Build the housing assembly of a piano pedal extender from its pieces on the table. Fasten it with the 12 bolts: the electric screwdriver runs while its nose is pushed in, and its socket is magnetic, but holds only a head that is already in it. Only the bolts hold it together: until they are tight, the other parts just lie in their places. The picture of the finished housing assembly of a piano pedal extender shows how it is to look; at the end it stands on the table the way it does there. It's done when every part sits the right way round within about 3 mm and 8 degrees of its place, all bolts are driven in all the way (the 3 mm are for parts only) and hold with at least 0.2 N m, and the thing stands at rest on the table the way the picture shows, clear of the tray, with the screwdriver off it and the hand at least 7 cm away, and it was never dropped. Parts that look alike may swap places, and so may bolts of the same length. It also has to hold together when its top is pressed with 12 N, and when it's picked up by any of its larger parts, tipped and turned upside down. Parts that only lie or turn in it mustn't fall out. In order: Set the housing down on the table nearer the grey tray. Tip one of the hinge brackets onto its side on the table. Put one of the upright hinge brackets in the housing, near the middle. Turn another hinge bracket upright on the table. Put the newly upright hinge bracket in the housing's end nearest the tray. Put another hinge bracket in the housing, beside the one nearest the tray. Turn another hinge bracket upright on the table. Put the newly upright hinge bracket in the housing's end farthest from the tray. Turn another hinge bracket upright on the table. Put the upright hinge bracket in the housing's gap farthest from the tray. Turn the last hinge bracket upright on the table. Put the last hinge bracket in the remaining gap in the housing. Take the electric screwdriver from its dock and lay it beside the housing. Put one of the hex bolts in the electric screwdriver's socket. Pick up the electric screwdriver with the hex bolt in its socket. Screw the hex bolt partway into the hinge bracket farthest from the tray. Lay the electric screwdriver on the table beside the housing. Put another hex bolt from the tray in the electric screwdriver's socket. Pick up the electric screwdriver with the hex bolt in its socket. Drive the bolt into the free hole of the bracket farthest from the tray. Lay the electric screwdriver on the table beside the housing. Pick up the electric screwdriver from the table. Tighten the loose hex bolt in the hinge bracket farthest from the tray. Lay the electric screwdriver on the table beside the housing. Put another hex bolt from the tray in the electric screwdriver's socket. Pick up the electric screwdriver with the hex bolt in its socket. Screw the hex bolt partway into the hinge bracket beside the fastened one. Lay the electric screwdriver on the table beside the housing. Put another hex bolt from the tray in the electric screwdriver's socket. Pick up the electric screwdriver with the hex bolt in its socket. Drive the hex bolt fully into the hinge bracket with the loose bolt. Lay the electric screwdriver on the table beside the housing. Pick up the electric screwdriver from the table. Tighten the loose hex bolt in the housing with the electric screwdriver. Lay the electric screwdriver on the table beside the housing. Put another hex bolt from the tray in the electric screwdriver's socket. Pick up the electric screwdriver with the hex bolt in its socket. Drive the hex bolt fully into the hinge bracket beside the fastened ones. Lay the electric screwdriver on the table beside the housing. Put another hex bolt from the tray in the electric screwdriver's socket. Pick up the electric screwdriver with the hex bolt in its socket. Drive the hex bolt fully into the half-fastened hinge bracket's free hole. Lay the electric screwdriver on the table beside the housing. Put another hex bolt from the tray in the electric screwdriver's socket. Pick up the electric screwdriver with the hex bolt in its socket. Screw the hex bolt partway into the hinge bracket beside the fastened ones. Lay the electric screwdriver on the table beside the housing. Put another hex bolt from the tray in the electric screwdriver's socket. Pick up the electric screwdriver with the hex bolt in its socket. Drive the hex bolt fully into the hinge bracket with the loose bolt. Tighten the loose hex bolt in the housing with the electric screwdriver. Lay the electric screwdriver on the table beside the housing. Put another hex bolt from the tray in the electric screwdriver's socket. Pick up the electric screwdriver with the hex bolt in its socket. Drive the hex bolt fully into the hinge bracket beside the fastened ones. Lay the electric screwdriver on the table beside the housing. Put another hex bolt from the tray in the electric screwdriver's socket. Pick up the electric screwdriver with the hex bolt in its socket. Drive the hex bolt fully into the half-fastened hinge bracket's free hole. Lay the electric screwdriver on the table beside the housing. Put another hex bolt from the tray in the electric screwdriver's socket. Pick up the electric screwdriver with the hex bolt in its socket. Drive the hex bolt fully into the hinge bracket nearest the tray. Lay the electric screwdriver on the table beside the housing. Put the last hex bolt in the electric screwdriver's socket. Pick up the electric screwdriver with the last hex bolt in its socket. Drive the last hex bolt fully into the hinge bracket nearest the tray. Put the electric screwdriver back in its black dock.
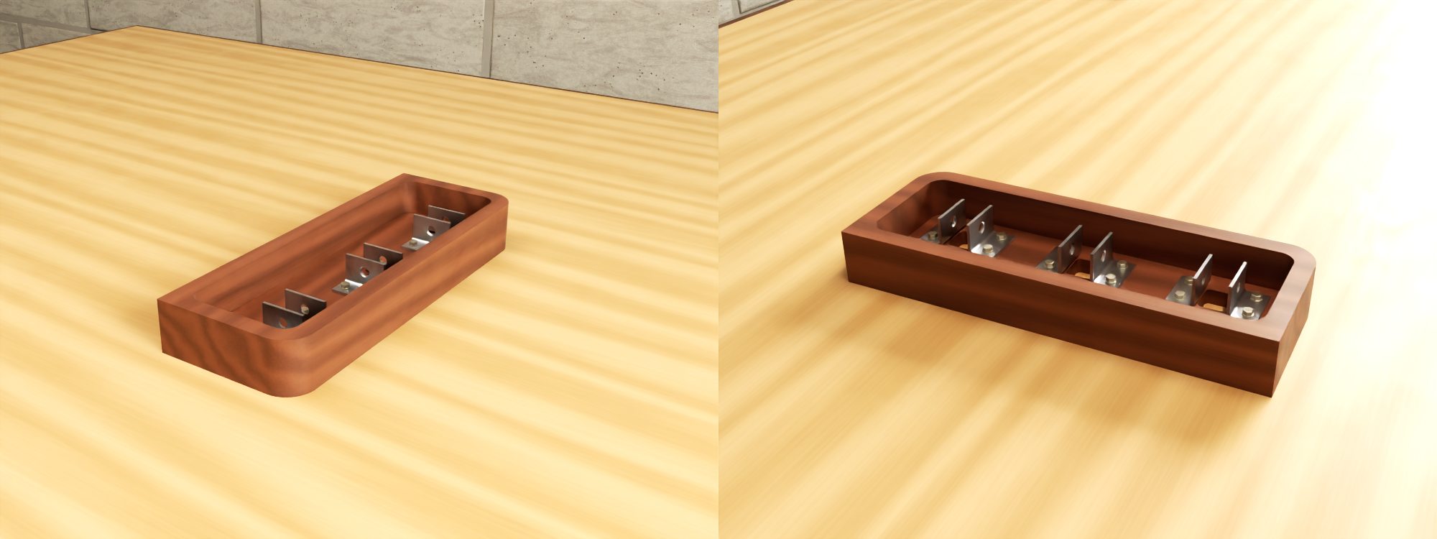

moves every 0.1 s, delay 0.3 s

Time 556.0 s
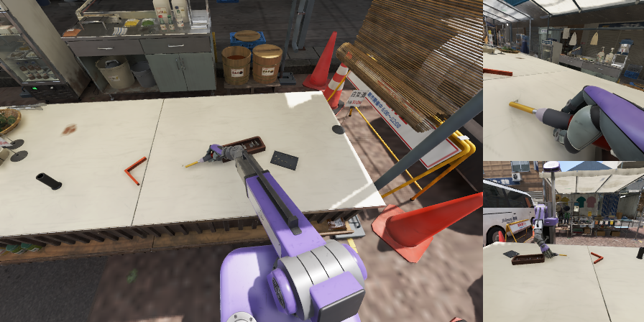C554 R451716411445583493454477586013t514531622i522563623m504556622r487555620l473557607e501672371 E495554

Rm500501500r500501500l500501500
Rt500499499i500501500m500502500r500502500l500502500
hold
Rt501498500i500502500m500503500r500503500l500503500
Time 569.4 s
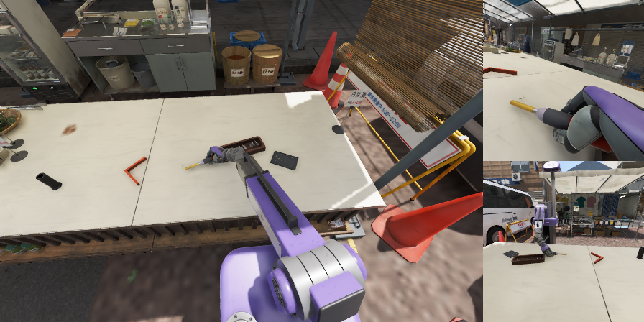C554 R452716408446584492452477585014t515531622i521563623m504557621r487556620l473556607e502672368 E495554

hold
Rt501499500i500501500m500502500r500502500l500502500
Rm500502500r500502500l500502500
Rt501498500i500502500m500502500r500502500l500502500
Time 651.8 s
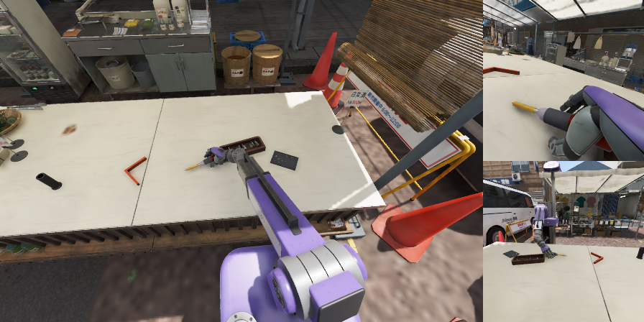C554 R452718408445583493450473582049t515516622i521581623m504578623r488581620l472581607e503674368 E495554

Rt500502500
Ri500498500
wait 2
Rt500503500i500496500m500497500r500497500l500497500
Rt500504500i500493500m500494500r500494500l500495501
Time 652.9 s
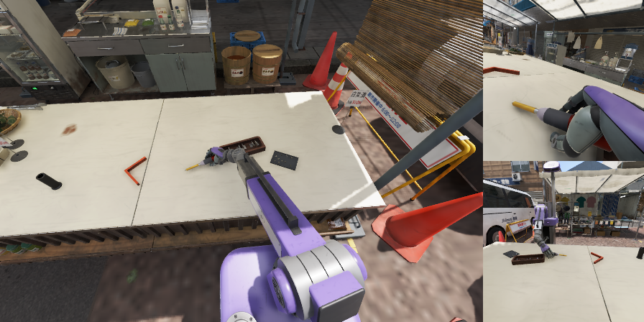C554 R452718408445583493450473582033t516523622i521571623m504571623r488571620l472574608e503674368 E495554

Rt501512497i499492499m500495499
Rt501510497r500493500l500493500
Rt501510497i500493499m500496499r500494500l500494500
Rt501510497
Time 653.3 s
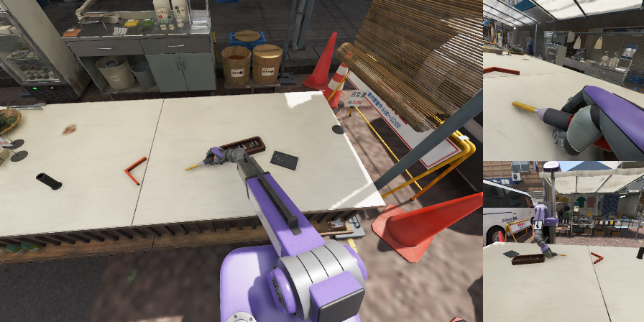C554 R452718408445583493450473582022t515530621i521565622m504567622r488569620l472570608e503674368 E495554

Ri500492498r500497500
Rt501510497i499491498m500498500r500497500l501498500
Rt501511497
hold
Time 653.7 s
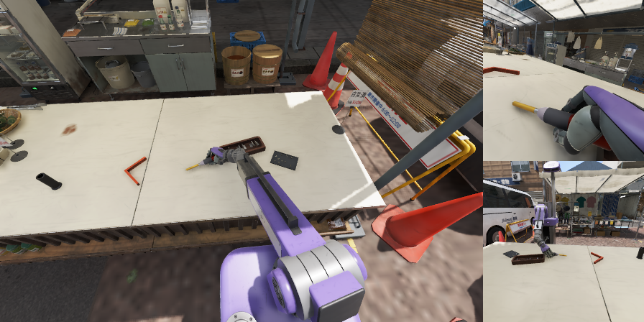C554 R452718408445583493450473582017t515532620i521565623m504563621r488562620l472563608e503674368 E495554

Ri500491498m500499500l500499500
Rt502511497i500490498m500498500r500499500l500498500
hold
Rt502512496r500498500
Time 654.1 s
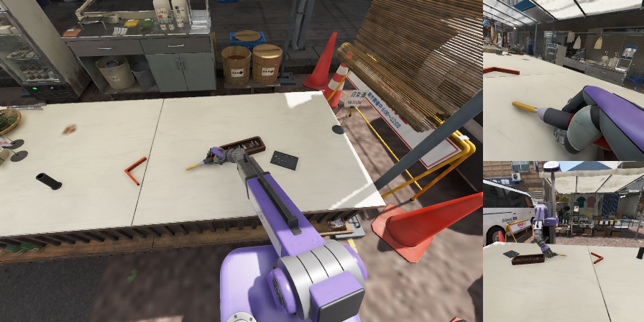C554 R452718408445583493450473582015t515533621i520564623m504561622r488559620l473561608e503674368 E495554

Ri500489498m500499500l500499500
Rm500499500l500499500
hold
Rt502513496
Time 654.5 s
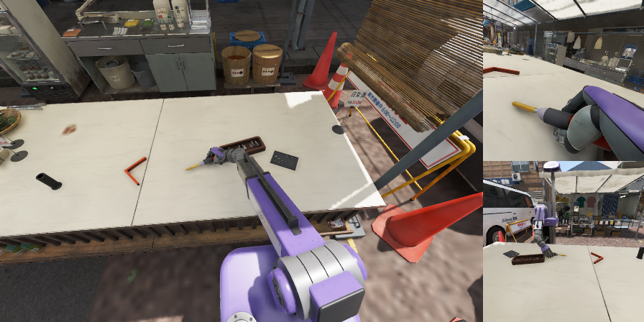C554 R452718408445583493450473582015t515533621i521564623m504560622r488558620l473560608e503674368 E495554

hold
hold
hold
hold
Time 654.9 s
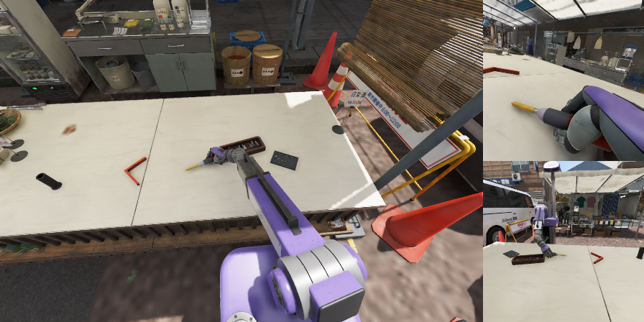C554 R452718408445583493450473582014t514532621i521563623m504559621r488557620l473559608e503674368 E495554

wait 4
R501491499
R502480500
R504467505502498497500t504514495
R507457511504495492500t505515495l500499500
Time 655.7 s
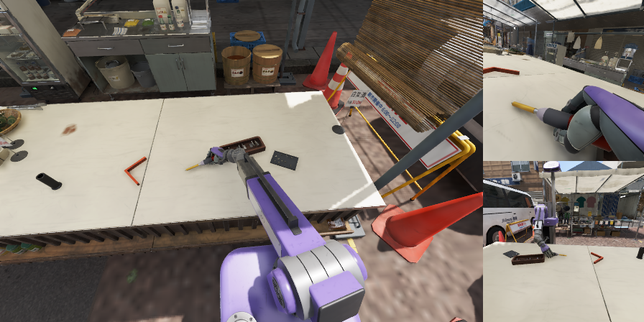C554 R452717408445583493450473582014t514532621i521563623m504559621r488557620l473559608e503674368 E495554

R510454516505492487500t505514495
R512457518506490484500
R512462519508490484500t505515495
R510466518509490484500
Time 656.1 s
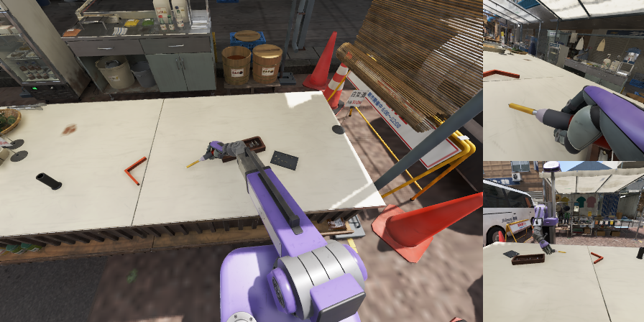C554 R454706410451587494445474579014t513532621i521563623m504559621r488557620l473558608e503665370 E495554

R509468517509490484500
R507471515509490484500
R506473512510490485500
R505476509510490486500i499491498
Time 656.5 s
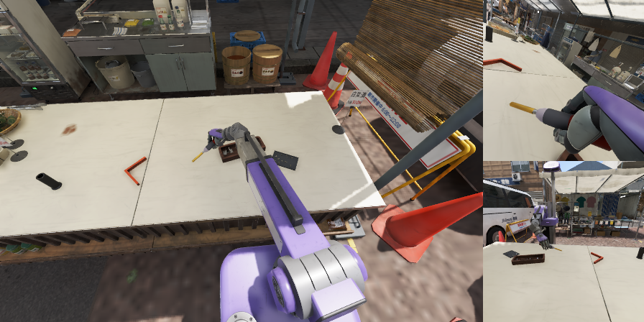C554 R458693417471596498430480569014t514532621i521563623m504559621r488557620l473558608e502647377 E495554

R505478507511490486500
R504480506511490486500
R504482504512490486500
R504483502512490486500
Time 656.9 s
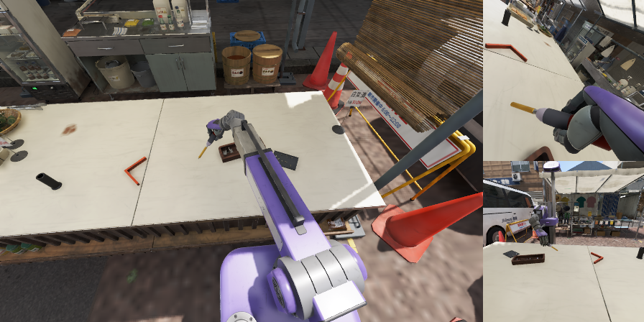C554 R461684422490599508419487557014t515532621i521563623m504559621r488557620l473558608e499635381 E495554

R504485501513490487500
R505486501514490487500
R506489500514490488500t502515495
R508490498514490488500
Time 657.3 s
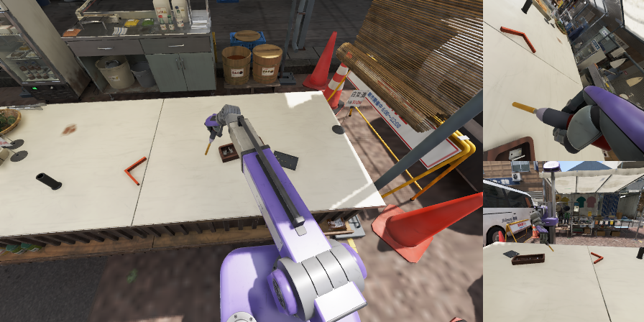C554 R463678425506597523410495544014t515532621i521563623m504559621r488557620l473558608e495628381 E495554

R510492496514490489500
R512494495514490489500
R516497496514490490500
R519501497514490491500
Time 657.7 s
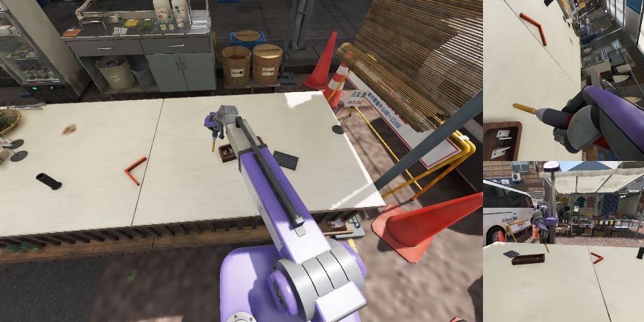C554 R465674426517589542405503532014t515532621i521563623m504559621r488557620l473558608e493625376 E495554

R519505498512493493500
R514509499508495495500
R508507500
hold
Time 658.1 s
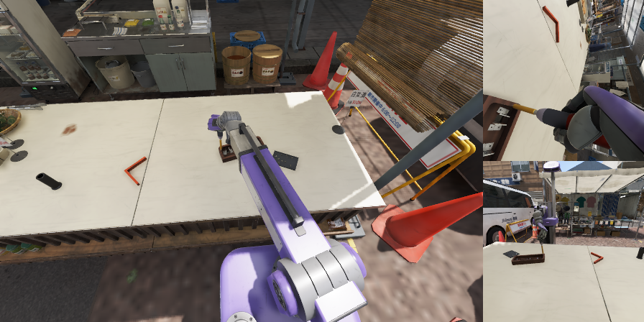C554 R471674426521577560403511520014t515532621i521563623m504559621r488557620l473558608e497627370 E495554

R502499499500500500500
hold
hold
hold
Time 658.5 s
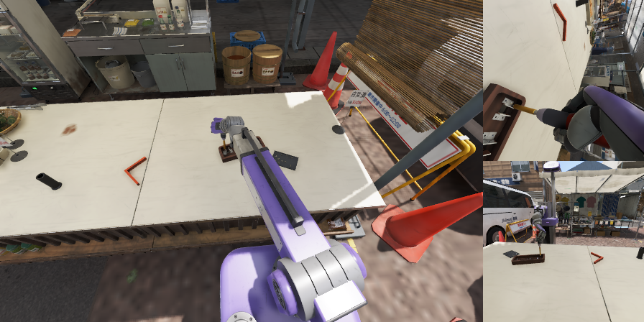C554 R474676426521574564402513518014t515532621i521563623m504559621r488557620l473558608e499631368 E495554

hold
hold
hold
hold
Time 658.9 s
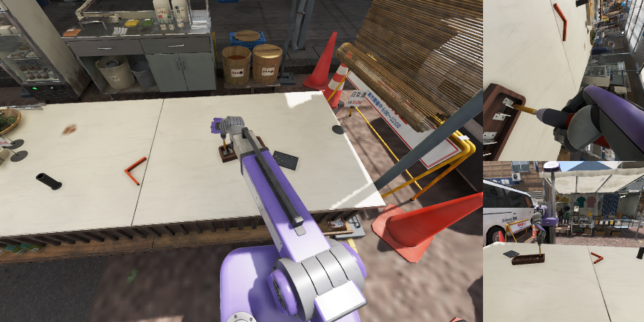C554 R474676426521574564402513518013t515532621i521563623m504559621r488557620l473558608e499631367 E495554

hold
hold
hold
hold
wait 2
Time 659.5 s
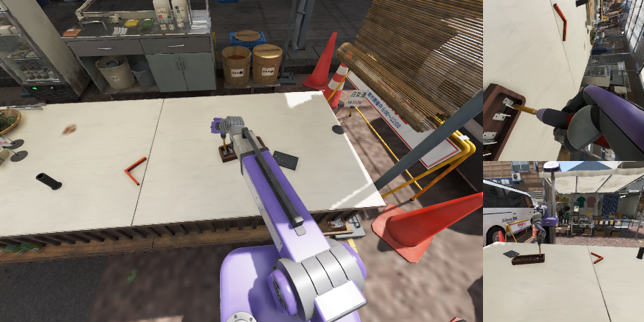C554 R474676426521574564402513518013t515532621i521563623m504559621r488557620l473558608e499631367 E495554

hold
Rt502515494
hold
hold
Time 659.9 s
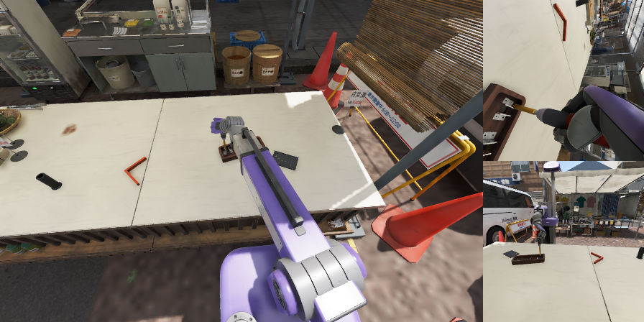C554 R474676426521574564402513518013t515532621i521563623m504559621r488557620l473558608e499631367 E495554

Rt502514495
Ri500490498m500498500r500498500l500499500
hold
hold
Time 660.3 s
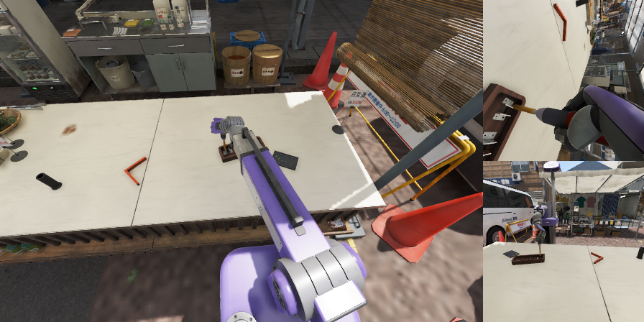C554 R474676426521574564402513518011t515534620i521562623m504559621r488557620l473558608e499631367 E495554

hold
Rl500499500
hold
hold
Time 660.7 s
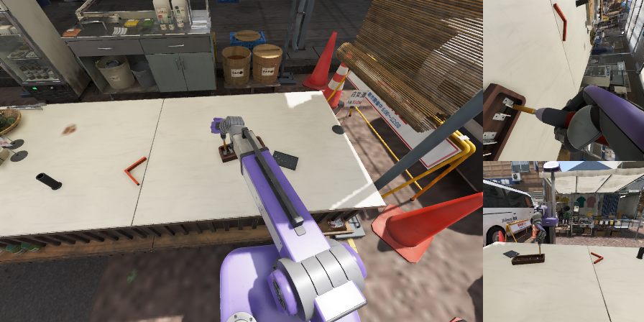C554 R474676426521574564402513518010t515534620i521562623m504557621r488555620l472557607e499631367 E495554

hold
hold
Rt502514495l500501500
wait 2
R501499499t502512496i499489497
R500501499498500501500
R498505499495500501500
R498510499
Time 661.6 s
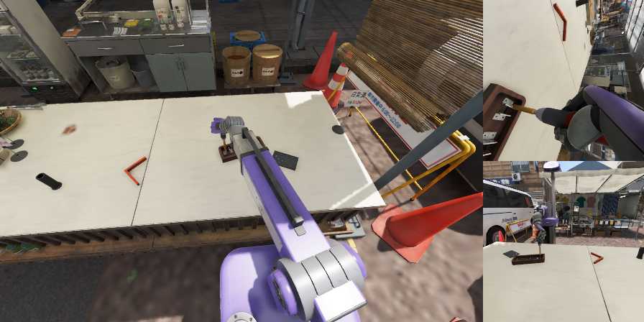C554 R474676426521574564402513518010t515534621i521562623m504557621r488555620l472557607e499631367 E495554

R499514499
R501513499l500499500
R501509499
R501505499
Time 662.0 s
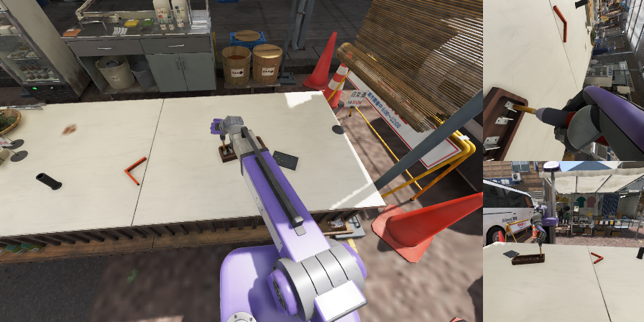C554 R473679426521576561402513517010t515534621i521562623m504557621r488555620l472557607e499632369 E495554

R501502498
Rl500501500
hold
hold
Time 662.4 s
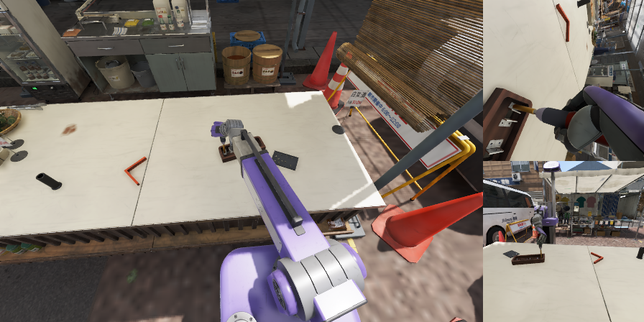C554 R473683426521576561402513517010t515534621i521562623m504557621r488555620l472556607e498635369 E495554

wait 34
R500499500
hold
R500499500
hold
R501499499
hold
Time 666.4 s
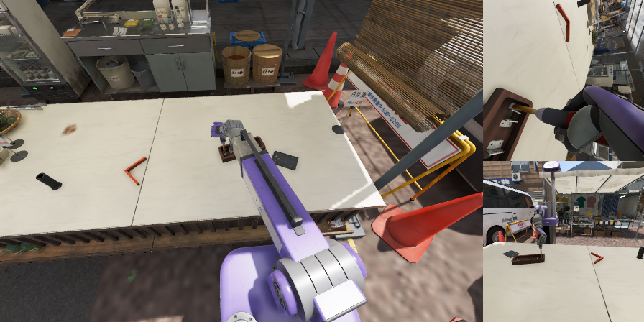C554 R473684426521576561402513517010t515534621i521562623m504557621r488555620l472557607e498636369 E495554

R501499499
R501499499
hold
R501499499
R501499499
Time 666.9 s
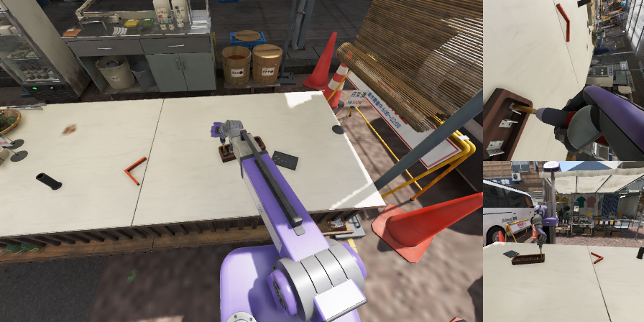C554 R473684426521576561402513517010t515534621i521562623m504557621r488555620l472557607e498636369 E495554

hold
hold
hold
hold
hold
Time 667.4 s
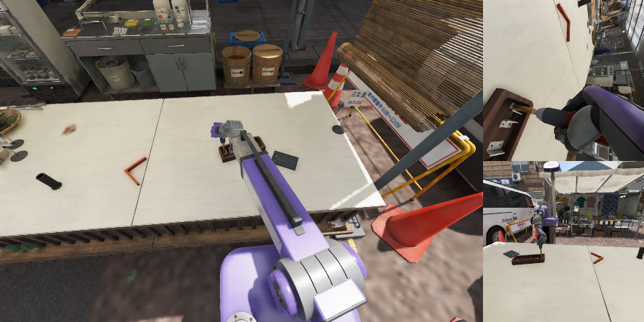C554 R473685426521576561402513517010t515534621i521562623m504557621r488555620l472557607e498637370 E495554

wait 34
R502498499
hold
R503498500
hold
hold
R501499499
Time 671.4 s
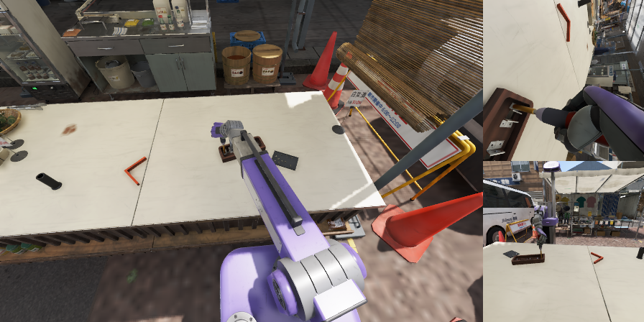C554 R473685426521576561402513517010t515535621i521562623m504557621r488555620l472557607e498637370 E495554

hold
hold
R501499499
hold
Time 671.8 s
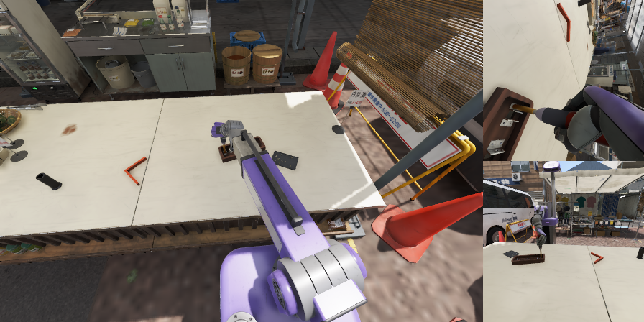C554 R473685426521576561402513517010t515535621i521562623m504557621r488555620l472557607e499637370 E495554

hold
hold
hold
hold
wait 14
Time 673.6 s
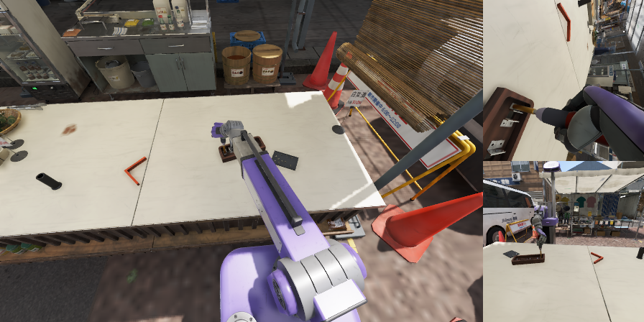C554 R473685426521576561402513517010t515535621i521562623m504557621r488555620l472557607e499637370 E495554

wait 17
R501499499
hold
R501499499
R501499499
hold
R501499499
